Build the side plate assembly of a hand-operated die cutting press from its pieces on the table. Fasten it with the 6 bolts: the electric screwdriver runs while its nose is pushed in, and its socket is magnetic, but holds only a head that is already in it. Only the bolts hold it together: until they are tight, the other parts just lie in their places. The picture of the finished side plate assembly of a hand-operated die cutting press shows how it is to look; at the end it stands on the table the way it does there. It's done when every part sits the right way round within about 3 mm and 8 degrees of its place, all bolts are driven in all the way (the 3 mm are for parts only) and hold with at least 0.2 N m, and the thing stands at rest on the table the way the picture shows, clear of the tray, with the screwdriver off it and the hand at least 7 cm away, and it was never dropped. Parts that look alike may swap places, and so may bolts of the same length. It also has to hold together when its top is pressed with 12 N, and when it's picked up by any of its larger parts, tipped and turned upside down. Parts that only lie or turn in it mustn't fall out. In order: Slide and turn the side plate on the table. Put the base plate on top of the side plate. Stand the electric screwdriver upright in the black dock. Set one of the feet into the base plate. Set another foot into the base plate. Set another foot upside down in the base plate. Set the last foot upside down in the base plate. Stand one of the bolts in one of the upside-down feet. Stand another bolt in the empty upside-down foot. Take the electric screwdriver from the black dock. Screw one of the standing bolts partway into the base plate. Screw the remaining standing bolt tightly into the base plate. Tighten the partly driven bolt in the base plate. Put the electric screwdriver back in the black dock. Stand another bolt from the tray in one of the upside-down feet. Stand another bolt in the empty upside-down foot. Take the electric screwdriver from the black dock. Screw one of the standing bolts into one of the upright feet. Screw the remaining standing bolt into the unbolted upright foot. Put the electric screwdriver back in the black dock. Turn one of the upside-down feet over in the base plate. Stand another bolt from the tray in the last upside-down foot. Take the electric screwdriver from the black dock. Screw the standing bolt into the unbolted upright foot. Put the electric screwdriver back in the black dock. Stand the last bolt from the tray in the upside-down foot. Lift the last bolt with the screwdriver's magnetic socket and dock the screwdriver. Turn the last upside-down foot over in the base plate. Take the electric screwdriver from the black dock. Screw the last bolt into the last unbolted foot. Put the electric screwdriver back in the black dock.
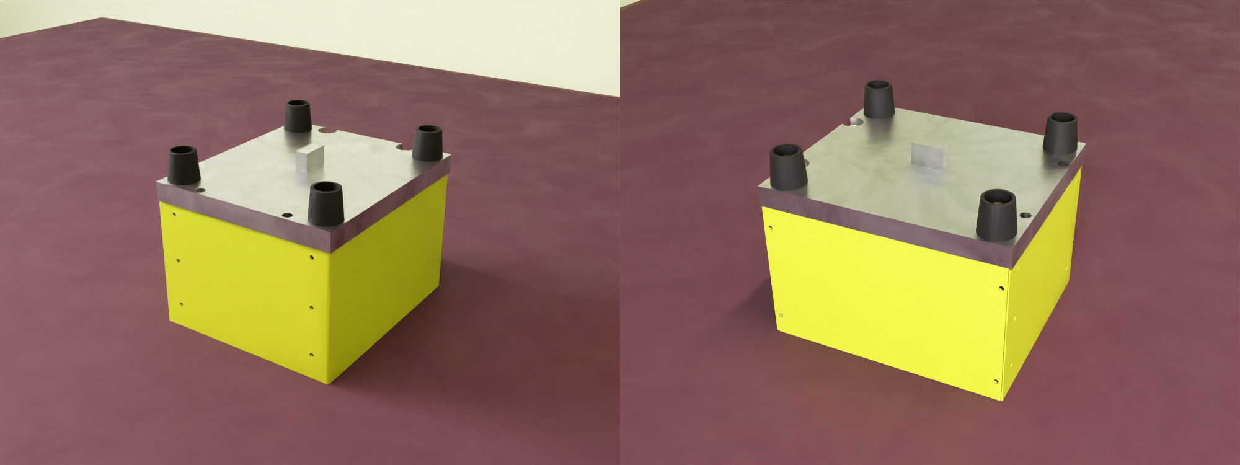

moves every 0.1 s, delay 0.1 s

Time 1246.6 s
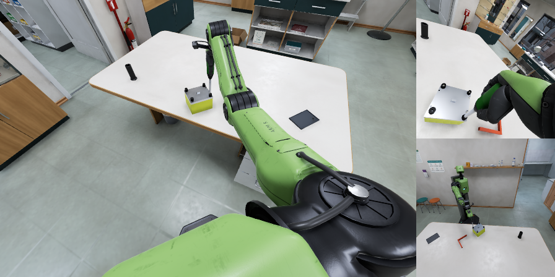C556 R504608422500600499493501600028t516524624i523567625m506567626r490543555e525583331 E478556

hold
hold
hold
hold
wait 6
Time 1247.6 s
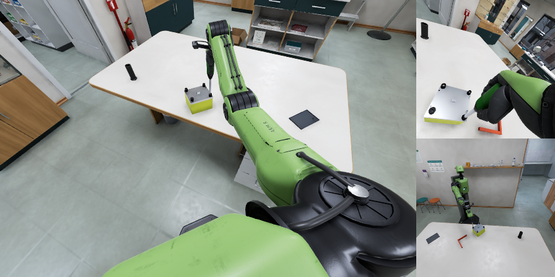C556 R504608422500600500493500600028t515524624i523567625m506567626r490543555e525583331 E478556

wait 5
R501498501
R502498502t502532489
hold
hold
hold
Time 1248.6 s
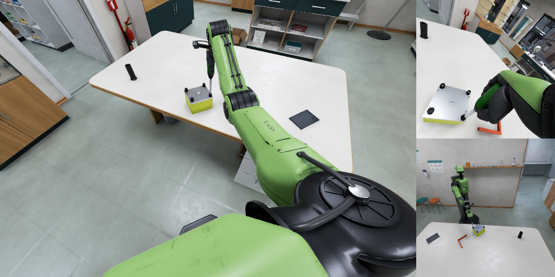C556 R504608423500600499493501600028t515524624i523567625m506567626r490543555e525582331 E478556

R500499499
R500501499
R500502499
hold
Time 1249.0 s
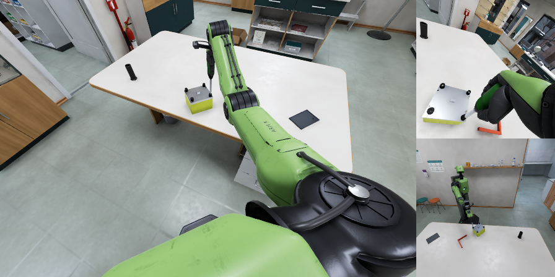C556 R504609423500600500493500600028t515524624i523567625m506567626r490543555e525583331 E478556

R500502500
R499503500
hold
hold
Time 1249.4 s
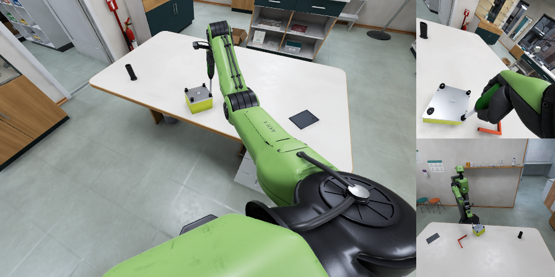C556 R504609423500600500493500600028t515524624i523567625m506567626r490543555e525583332 E478556

R500503500
hold
hold
hold
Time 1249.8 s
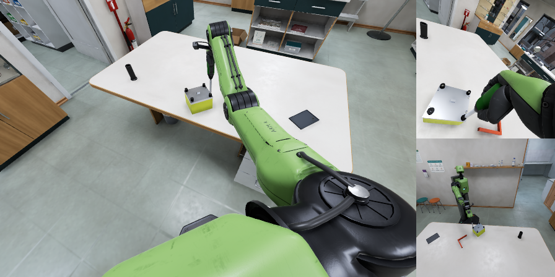C556 R504609423500600500493500600028t515524624i523567625m506567626r490543555e525583332 E478556

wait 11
Rt504532489
R500500500
R499496500
R499496500
R498496499
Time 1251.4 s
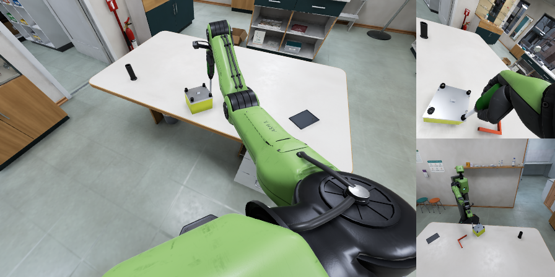C556 R504609423500600499493501600028t515524624i523567625m506567626r490543555e525583331 E478556

hold
R500497499
hold
hold
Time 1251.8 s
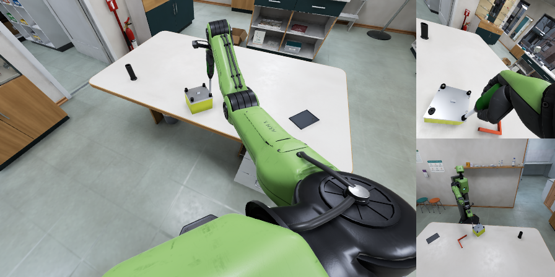C556 R504608423500600500493501600028t515524624i523567625m506567626r490543555e525583332 E478556

hold
hold
hold
hold
hold
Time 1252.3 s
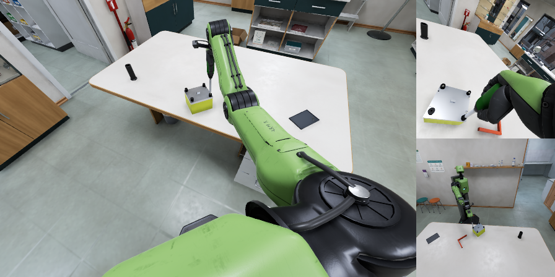C556 R504608423500600500493500600028t515524624i523567625m506567626r490543555e525582332 E478556

hold
hold
hold
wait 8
R500499499
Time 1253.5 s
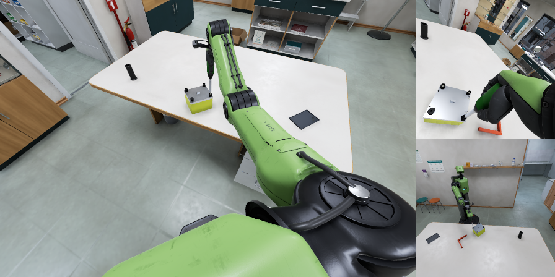C556 R504608423500600500493500600028t515524624i523567625m506567626r490543555e525582331 E478556

R500500499
R500501499
R500501500
Rt503532489
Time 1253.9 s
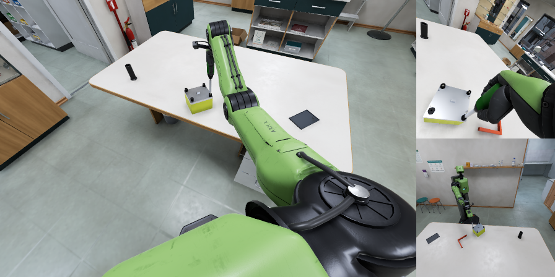C556 R504609423500600500493500600028t515524624i523567625m506567626r490543555e525583331 E478556

R500500500
R500501499
R500501499
hold
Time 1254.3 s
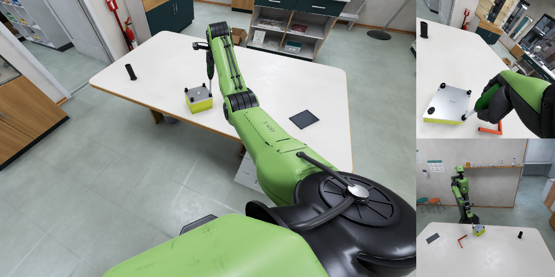C556 R504610423500600500493500600028t515524624i523567625m506567626r490543555e525583331 E478556

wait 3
Rm500485493
hold
R500500500
R500502500m499485494
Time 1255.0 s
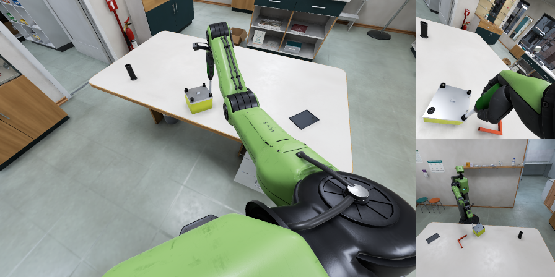C556 R504610423500600500493500600028t515524624i523567625m507567625r490543555e525583331 E478556

R500502499
R500501499
R500500499
R499500499
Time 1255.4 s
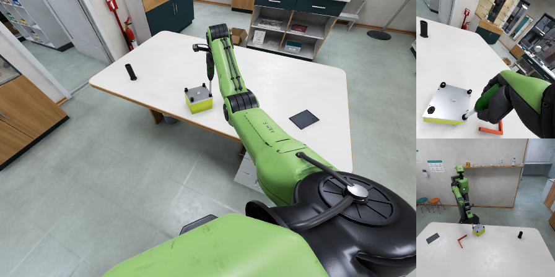C556 R504611423500600500493500600028t515524624i523567625m506567625r490543555e525584331 E478556

R499501499
hold
R500501500
hold
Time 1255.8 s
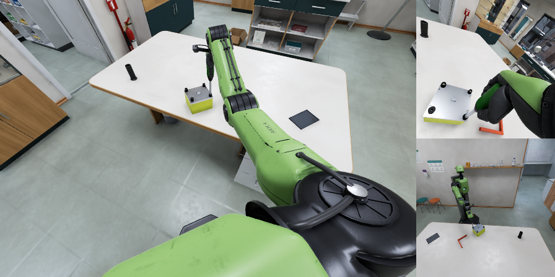C556 R504612423500600500493500600028t515524624i523567625m506567625r490543555e525584331 E478556

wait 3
R500499500
R501496500
R501495500
R501495500
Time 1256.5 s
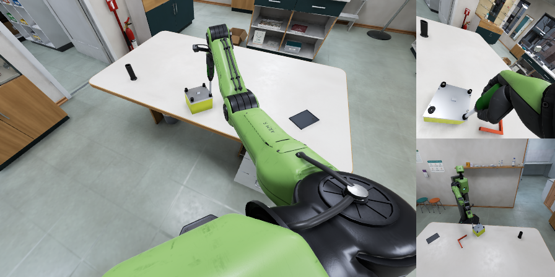C556 R504611423500600499493501600028t515524624i523567625m506567625r490543555e525584331 E478556

R501496499
R501498499
R500500499500500500500
R500502499
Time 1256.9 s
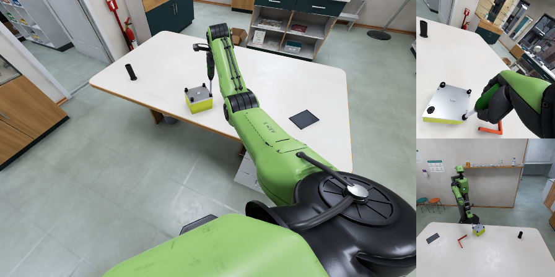C556 R504611423500600500493500600028t515524624i523567625m506567625r490543555e525584331 E478556

hold
R499501499
hold
hold
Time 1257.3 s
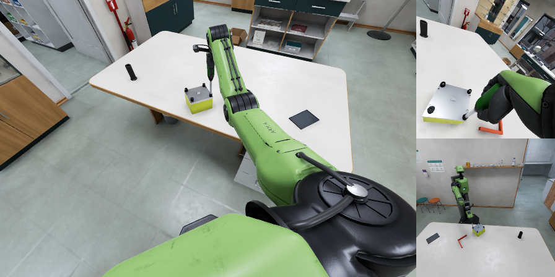C556 R504611423500600500493500600028t515524624i523567625m506567625r490543555e525584331 E478556

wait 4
R500503500
R499504501
R499505501
R499505501
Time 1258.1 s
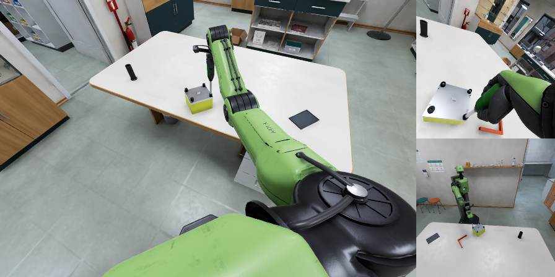C556 R504612423500600500493500600028t515524624i523567625m506567625r490543555e525584331 E478556

R500506500
Ri498483494
R500505501
hold
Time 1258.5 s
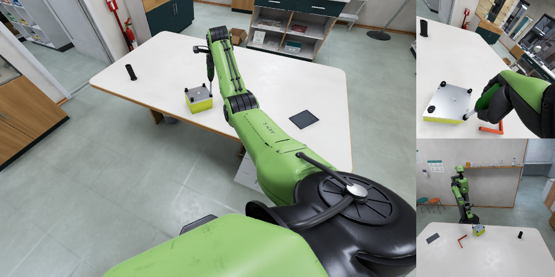C556 R504612423500600500493500600028t515524624i523567625m506567625r490543555e525585331 E478556

hold
R499505501
hold
R499504500
